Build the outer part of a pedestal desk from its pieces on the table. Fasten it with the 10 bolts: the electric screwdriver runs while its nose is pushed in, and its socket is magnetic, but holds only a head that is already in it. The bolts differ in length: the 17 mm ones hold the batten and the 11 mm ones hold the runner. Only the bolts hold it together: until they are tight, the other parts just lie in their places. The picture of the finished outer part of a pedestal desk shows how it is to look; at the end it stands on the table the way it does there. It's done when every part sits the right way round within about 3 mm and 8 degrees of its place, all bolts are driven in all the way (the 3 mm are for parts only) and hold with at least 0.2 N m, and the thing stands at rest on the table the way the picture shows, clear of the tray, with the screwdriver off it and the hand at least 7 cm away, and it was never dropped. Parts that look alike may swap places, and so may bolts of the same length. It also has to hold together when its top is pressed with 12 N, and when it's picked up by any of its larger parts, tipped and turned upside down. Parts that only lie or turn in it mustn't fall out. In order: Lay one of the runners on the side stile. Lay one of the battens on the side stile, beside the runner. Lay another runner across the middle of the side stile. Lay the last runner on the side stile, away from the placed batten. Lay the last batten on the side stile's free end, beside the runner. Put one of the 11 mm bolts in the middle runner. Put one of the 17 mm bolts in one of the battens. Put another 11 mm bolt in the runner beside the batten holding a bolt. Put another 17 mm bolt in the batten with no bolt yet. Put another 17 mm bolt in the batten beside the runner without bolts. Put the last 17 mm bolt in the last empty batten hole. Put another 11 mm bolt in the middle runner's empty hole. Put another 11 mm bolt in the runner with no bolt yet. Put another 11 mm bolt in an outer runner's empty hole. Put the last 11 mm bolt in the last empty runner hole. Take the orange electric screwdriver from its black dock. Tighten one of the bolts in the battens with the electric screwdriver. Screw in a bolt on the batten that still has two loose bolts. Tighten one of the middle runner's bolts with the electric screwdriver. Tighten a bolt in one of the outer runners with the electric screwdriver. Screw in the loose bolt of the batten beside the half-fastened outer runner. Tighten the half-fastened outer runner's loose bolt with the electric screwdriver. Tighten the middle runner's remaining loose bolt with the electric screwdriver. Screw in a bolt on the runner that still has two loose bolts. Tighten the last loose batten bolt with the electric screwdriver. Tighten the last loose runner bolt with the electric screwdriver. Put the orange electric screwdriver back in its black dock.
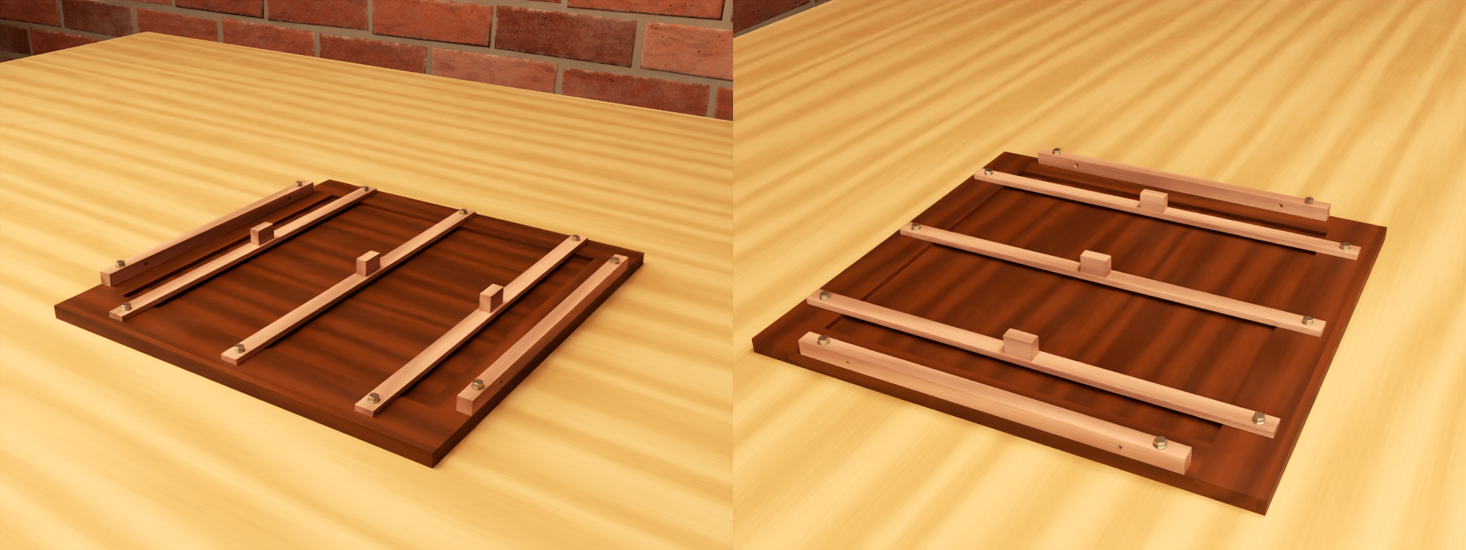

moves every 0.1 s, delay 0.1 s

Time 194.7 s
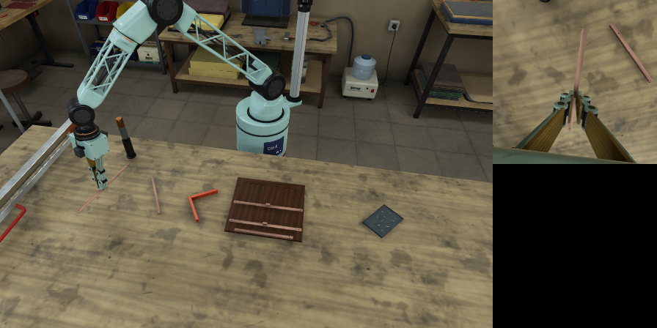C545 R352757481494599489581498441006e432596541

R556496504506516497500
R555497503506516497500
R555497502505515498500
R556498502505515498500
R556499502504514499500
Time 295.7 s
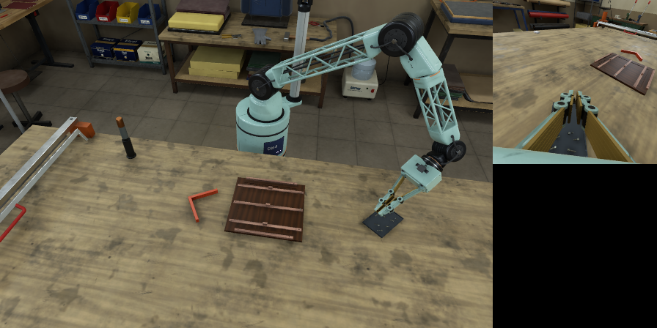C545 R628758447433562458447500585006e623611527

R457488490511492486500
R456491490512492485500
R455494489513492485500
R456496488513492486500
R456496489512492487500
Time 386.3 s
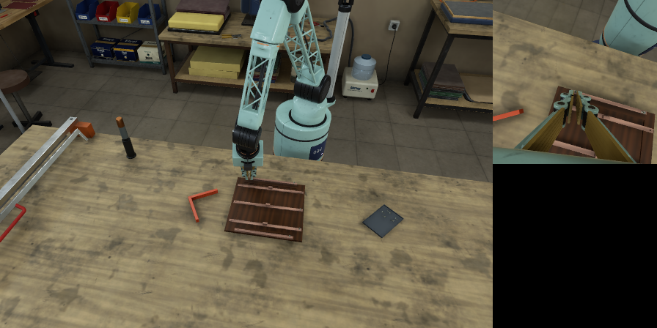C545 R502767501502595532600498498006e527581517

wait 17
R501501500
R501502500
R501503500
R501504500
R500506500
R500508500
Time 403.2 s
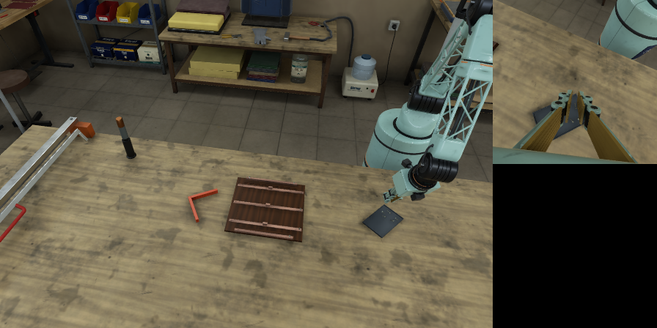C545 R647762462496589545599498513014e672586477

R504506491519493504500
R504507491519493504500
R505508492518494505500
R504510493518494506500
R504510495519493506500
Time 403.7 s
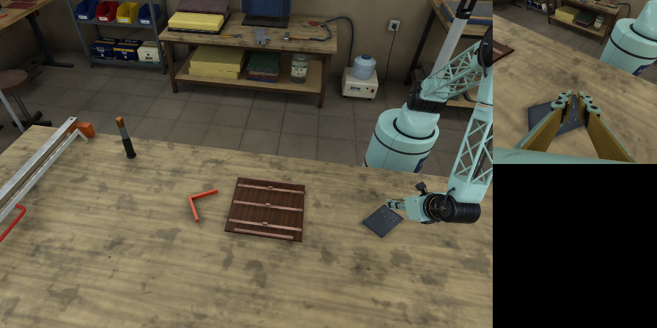C545 R649765458485572568597499523014e677602458

R504511495519493506500
R503511497516494506500
R502512498513495505500
R501511499509496503500
R500510499
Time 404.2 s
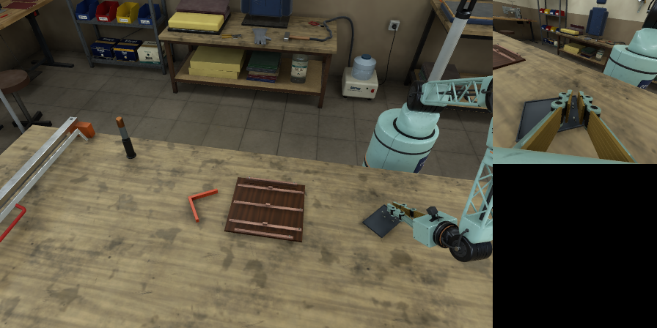C545 R651771456471546584594500533014e685628436

R499505501
R500503500
hold
hold
hold
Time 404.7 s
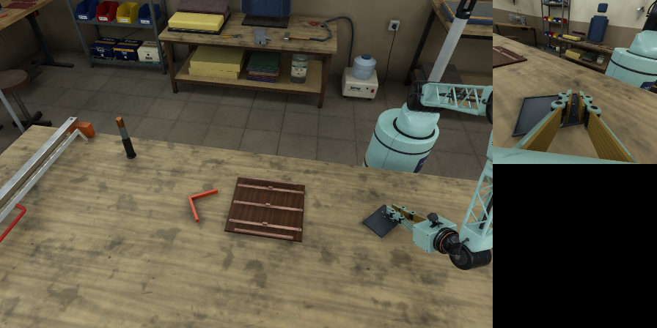C545 R651773456469544585594500534014e685630435

hold
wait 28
R500501500500497501500
R501502500500495501500
R502505500500496500500
R500507500
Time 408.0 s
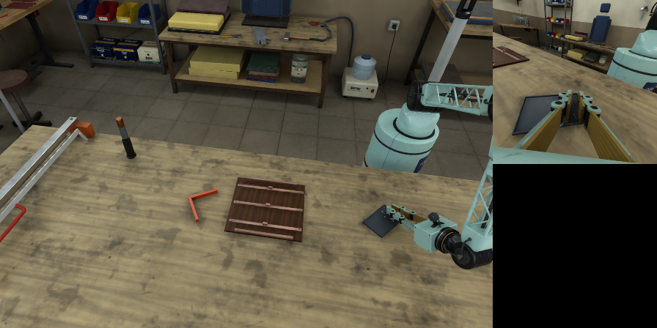C545 R651774456466544583592500538014e687630435

R499507500
R500506500499500500500
hold
R500502501499500500493
R500501500
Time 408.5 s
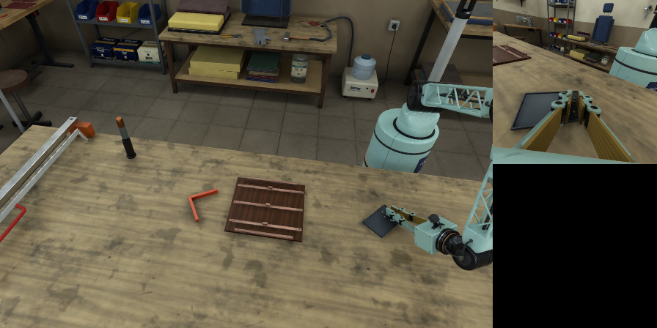C545 R651776456465544583592500539014e688631434

hold
hold
R500500501
hold
hold
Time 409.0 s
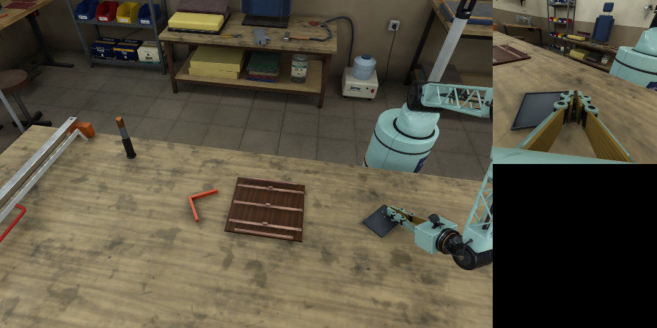C545 R651776456465544583592500539006e687631434

hold
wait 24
R500497500
R500491500
R495482499499501500500
R487473498497502499500
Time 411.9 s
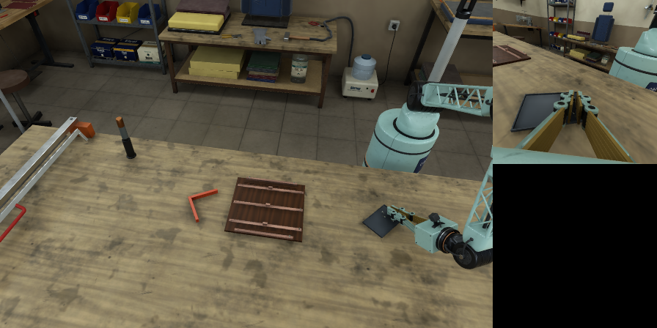C545 R651774456465544583592500539006e688630435

R474470497494503497500
R461472496491505496500
R452478496489507496500
R450483496488508496500
R449488496487507496500
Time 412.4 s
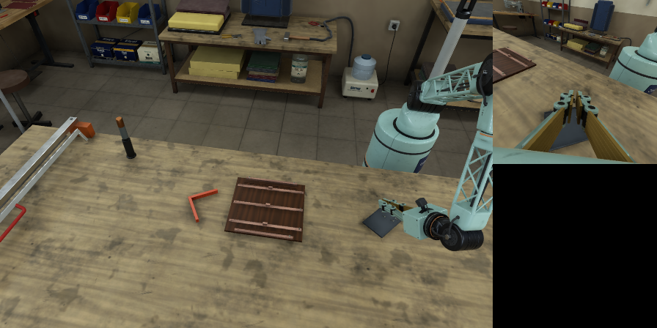C545 R635760454474556578595500531006e674613449

R448491497486507497500
R447492497486507497500
R446493496486506498500
R447495496486506499500
R446496496485506499500
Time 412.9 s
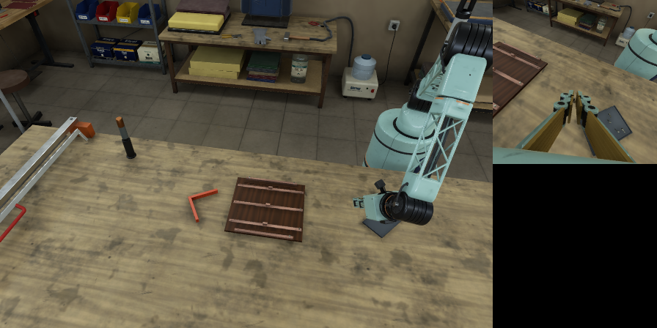C545 R604754452491577563599499516006e648602470

R445496495485506499500
R444496494485507500500
R445498493485507501500
R445500494485507501500
R446501495485506501500
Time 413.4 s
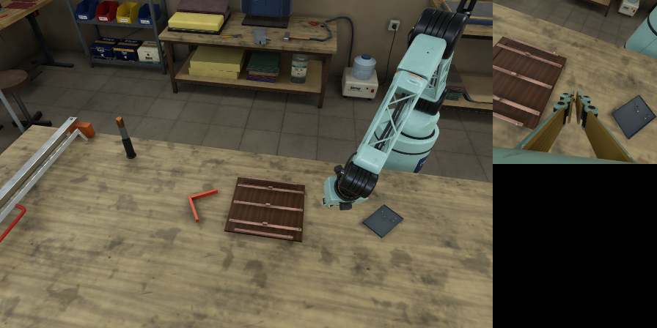C545 R574752449501591542600498502006e630600485

R446502496485506501500
R446502495484507502500
R446504493484507503500
R446504493484507503500
R446505493484507503500
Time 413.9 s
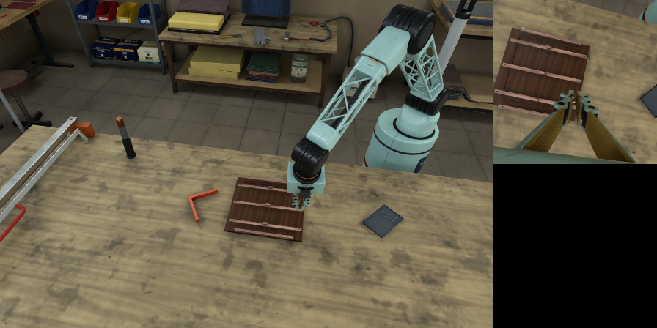C545 R545752446504598517599498489006e614604496

R447505493483508504500
R448505492483508505500
R448505492483508505500
R447508491483508505500
R446513492483508506500
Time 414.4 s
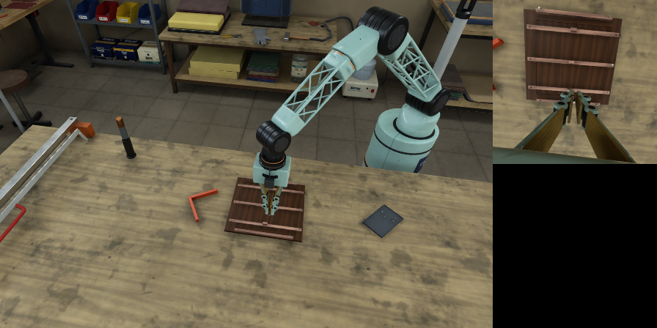C545 R516754443500599489597497475006e600610507

R448516493484507506500
R456520494487506505500
R467524495491504504500
R482523496494503504500
R493519498
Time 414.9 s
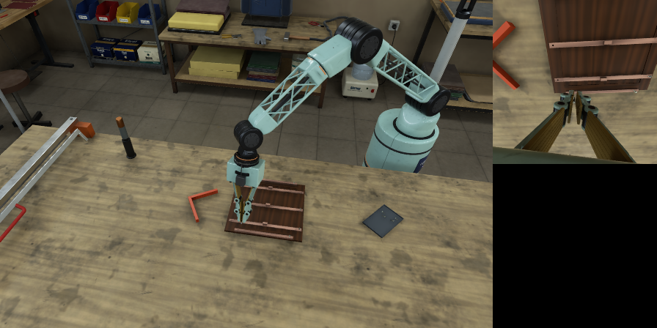C545 R493763440493595470594497466006e588621511

R500511498
hold
hold
hold
hold
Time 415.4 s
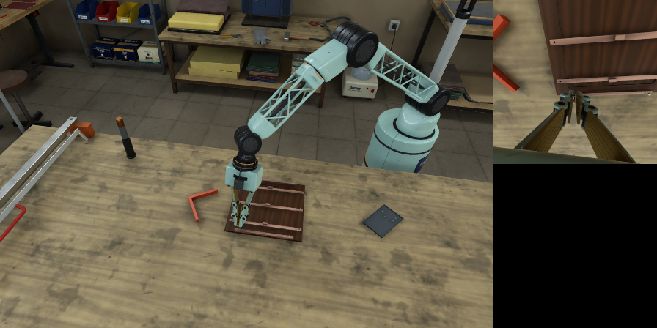C545 R492767440490594468594498465006e588622511

hold
hold
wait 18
R500502501
R500503501
R500505501
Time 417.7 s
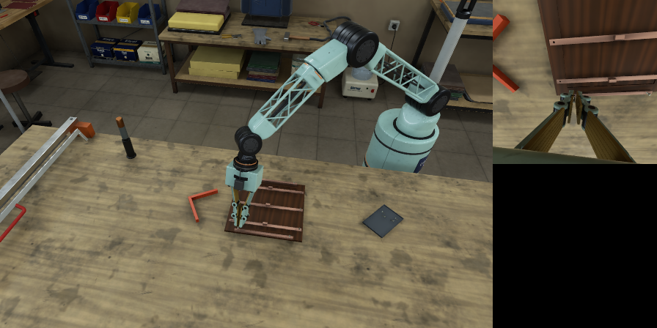C545 R492768440490594468594498465006e588622511

R500506500
R500508500
R500509500
R500510500
R500510500
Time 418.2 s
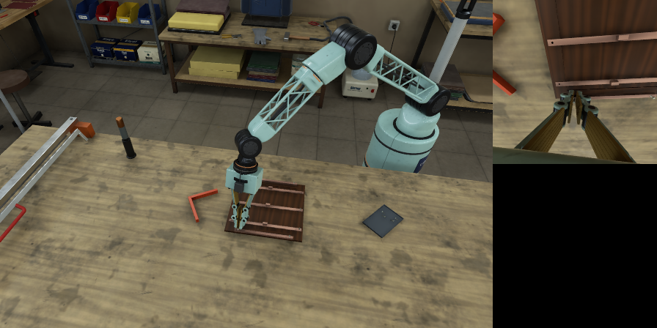C545 R492771440490594468594498465006e587624511

R500510500
R500510501
R500508501
R500505500
R500503500
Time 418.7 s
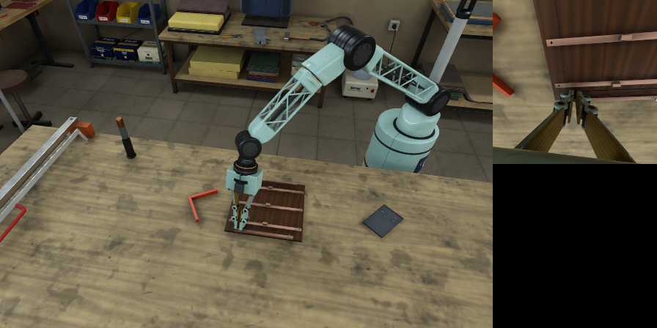C545 R492773440490594467594498465006e586625511

hold
hold
hold
R500503500
hold
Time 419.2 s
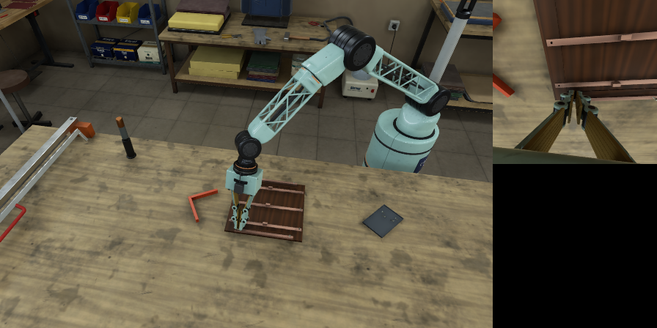C545 R492773440490594468594498465006e586625511

hold
hold
hold
hold
hold
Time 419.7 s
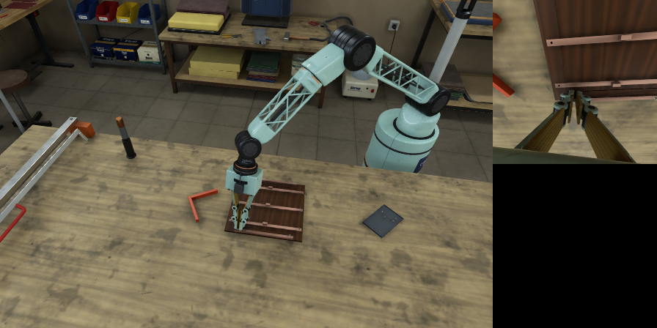C545 R492773440490594468594498465006e586625511

hold
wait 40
R500502500
R500501500500500500508
hold
hold
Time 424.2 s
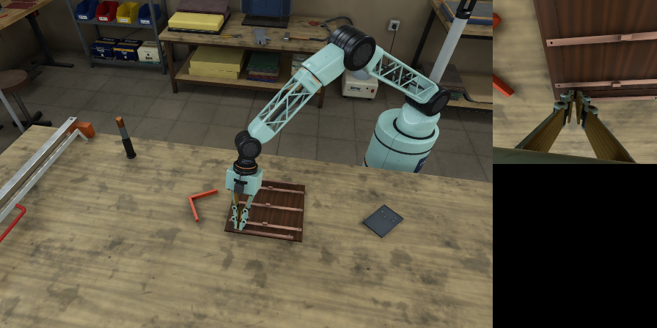C545 R492773440490594468594498465010e586625511

R501501500
R501500500
R501495500
R502488500501499500500
R508478500502498499500
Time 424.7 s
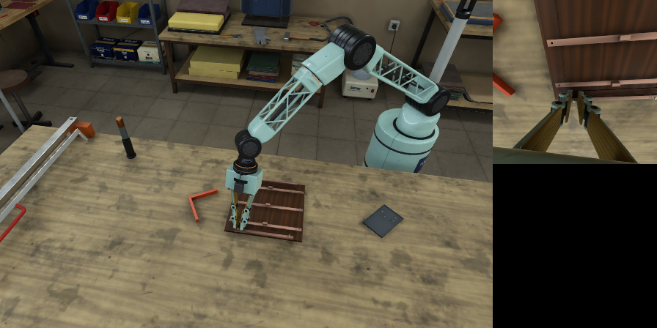C545 R493770440490594468594498465014e587623511

R516473501504497499500
R530474503509494497500
R542480504513491496500
R547486504515490496500
R549489505516489496500
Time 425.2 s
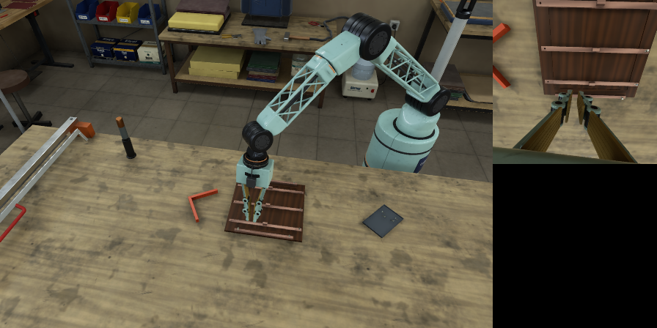C545 R510759442497598482597499477014e598612508

R549491505517488496500
R551494504518488496500
R553494503518489497500
R554495502519489498500
R554496503519488499500
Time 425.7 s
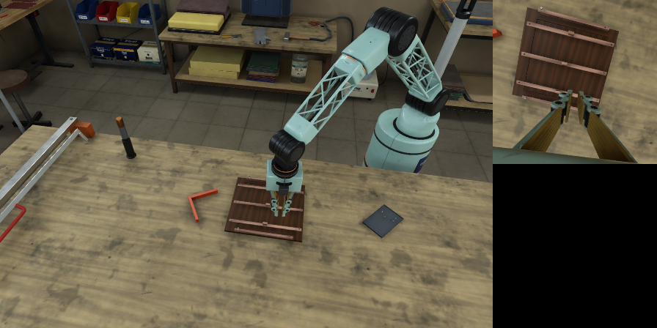C545 R534755444501600507600500495014e609606499

R554498502518488499500
R555498504518489500500
R555499504518489501500
R556500503518489501500
R555501503517489502500
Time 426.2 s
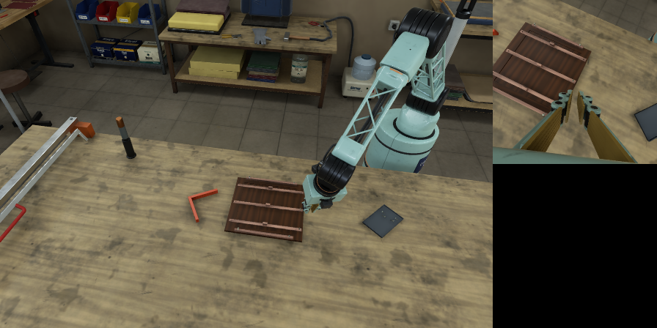C545 R567754446492592538598500519014e631601482

R556502503517490502500
R556501504516490503500
R555503503516489504500
R555503504516489505500
R555505503516490505500
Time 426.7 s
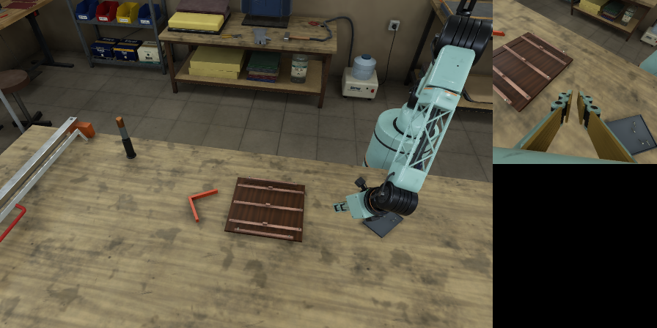C545 R596756448475577558592501539014e653602468

R556506503515490505500
R556507503515490506500
R557508504515490507500
R555511504514490508500
R553513504513490508500
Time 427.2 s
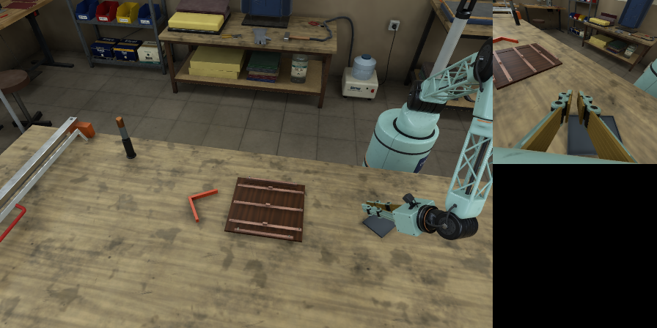C545 R623759449455559567583501555014e674608454

R549518504512492507500
R543522504510494506500
R529525503506496504500
R516523502503499502500
R505517501
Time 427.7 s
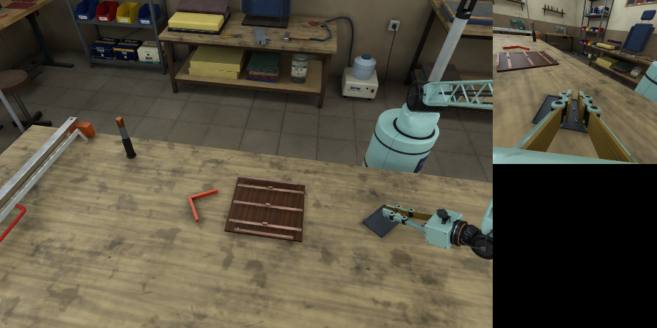C545 R645771451439540568574501567014e699626436

R501511500
hold
R500502500
R500500500500500499500
hold
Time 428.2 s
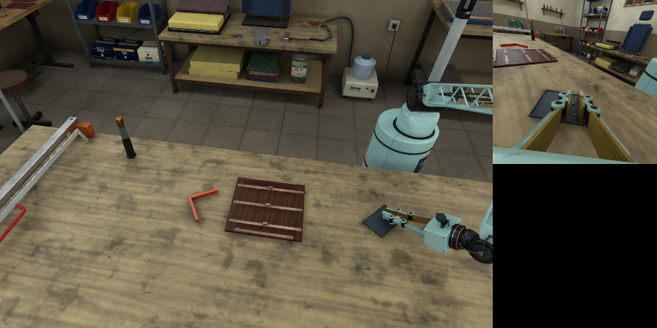C545 R645773451440541569575500566014e699629434

hold
hold
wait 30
R501501500500495500500
R501502500500490500500
R501503500499492500500
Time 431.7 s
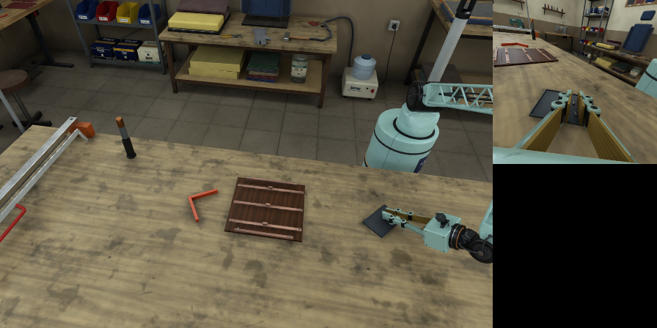C545 R645774451438541567574500568014e700628435

R500506500499496500500
R500506500500499500500
R500506499
R500505500
R500505500499500500493
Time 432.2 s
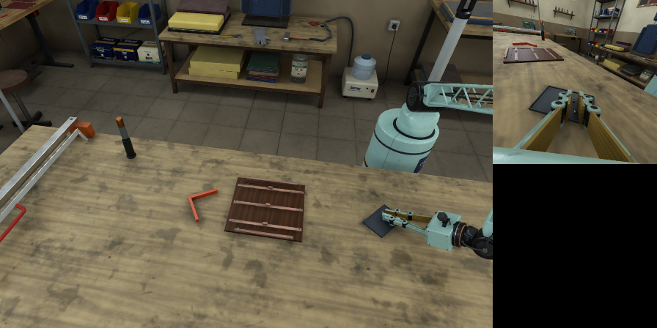C545 R645776451433540562568500573014e703629434

R500503500
R499502500
hold
hold
hold
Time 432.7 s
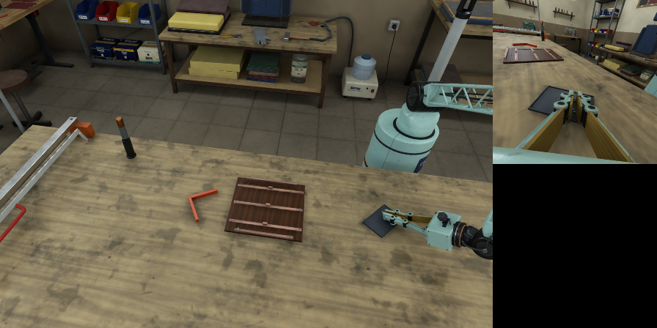C545 R645776452433540562568500573006e703629434

hold
hold
hold
hold
hold
hold
hold
hold
hold
hold
hold
hold
hold
R500501499500500499500
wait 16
R500500500
R500495499
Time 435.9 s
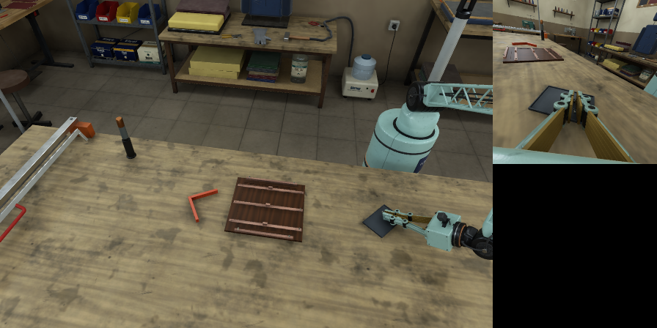C545 R645776451433540563568500573006e703629434

R498487500
R493477501498501499500
R484471503497501497500
R470472505496502495500
R458477506494503493500
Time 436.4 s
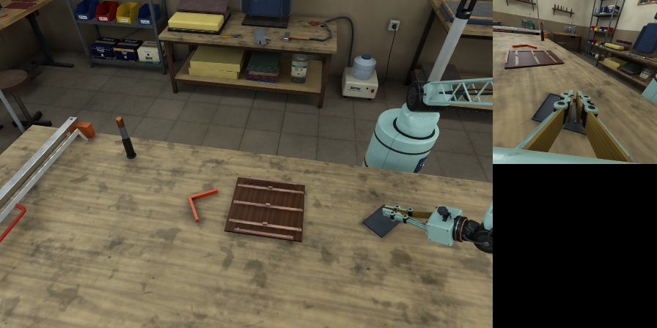C545 R642767452434543562569500573006e700620440

R451482506492504492500
R451486506491503492500
R450491506491503492500
R450493507491503492500
R449494507491502492500
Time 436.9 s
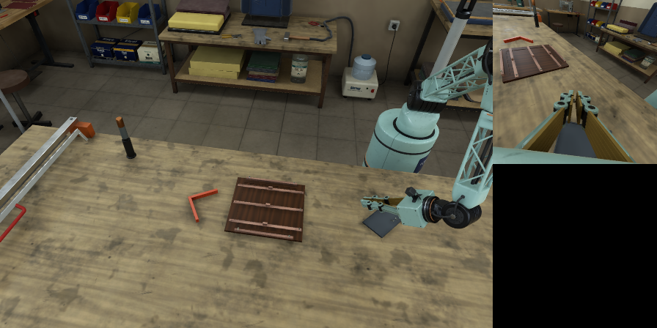C545 R614758456448563558574499567006e672600462

R450494507491502492500
R449494507490502493500
R449495507490502493500
R449496508490502493500
R449497508491502493500
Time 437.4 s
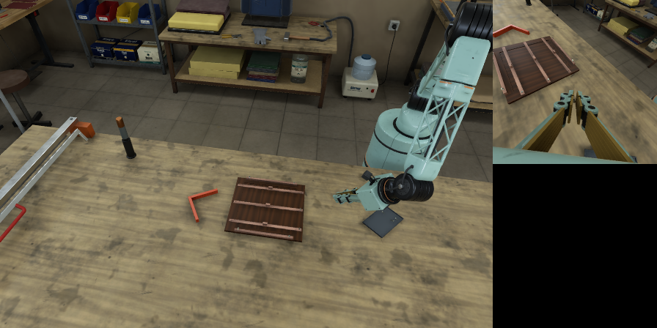C545 R587755459463579549578498563006e651592480

R449499508490502493500
R449500507490502494500
R449500508490502494500
R449501507490502494500
R448501507490502494500
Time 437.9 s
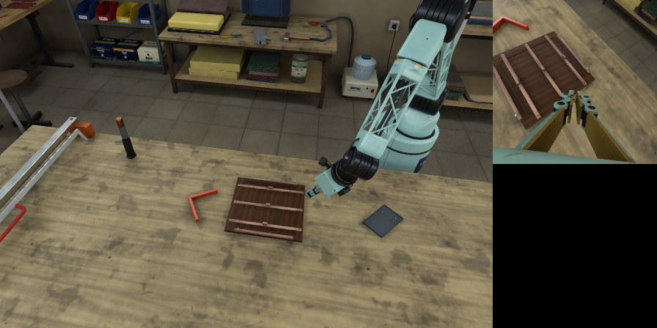C545 R560754464478590537581496559006e632593494

R448502506490502494500
R448503508489502494500
R448503509489502495500
R448504508489503495500
R447505507489503494500
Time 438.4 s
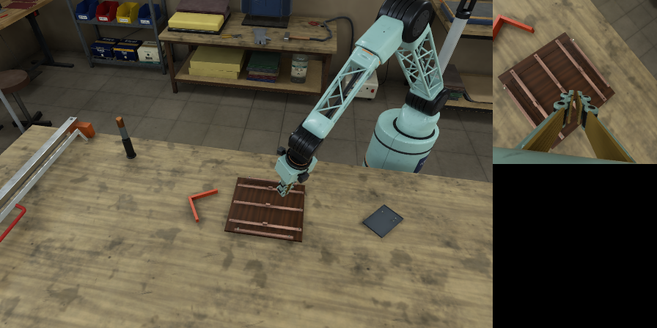C545 R532754468491597521583496555006e612600506

R447505508489503494500
R448506507488503494500
R448509507488503494500
R449512507488502495500
R451517506489502495500
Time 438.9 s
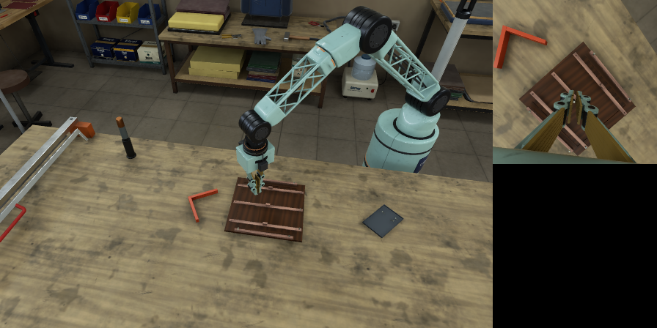C545 R503757472506600502586494551006e589617517

R456521506490503496500
R467526504492502498500
R480524503495501499500
R492519500497501501500
R498514499
